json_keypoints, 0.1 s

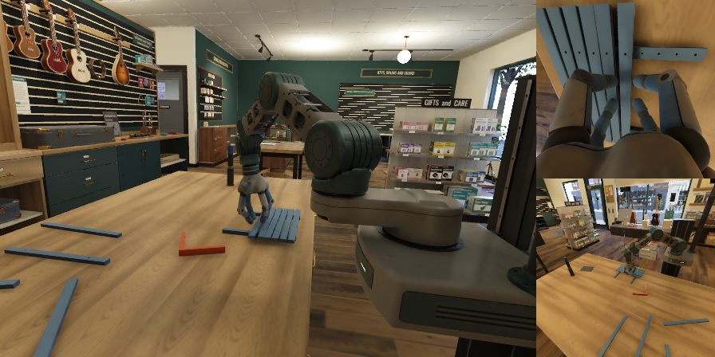R 464 -365 46, -18 2 -98, 69 -71 -14, 43, tips 0 -31 157, 31 0 158, 0 31 158, -32 0 158. Base. Camera 277 583 398, 16 -96 -21, -99 -17 4
{"arm": {"points": [485.2, -367.1, 163.9, 442.2, -342.6, 50.2, 485.4, -387.4, 41.6], "thumb": [0.0, -30.9, 157.4], "index": [30.7, 0.0, 157.6], "middle": [0.0, 30.9, 157.5], "ring": [-32.1, 0.0, 157.9]}, "base": [0.0, 0.0, 0.000]}

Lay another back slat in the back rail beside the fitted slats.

{"arm": {"points": [479.8, -362.3, 186.1, 438.3, -333.7, 70.7, 491.1, -387.8, 63.4], "thumb": [0.0, -37.8, 157.4], "index": [37.6, 0.0, 157.6], "middle": [0.0, 37.9, 157.6], "ring": [-38.0, 0.0, 158.0]}}
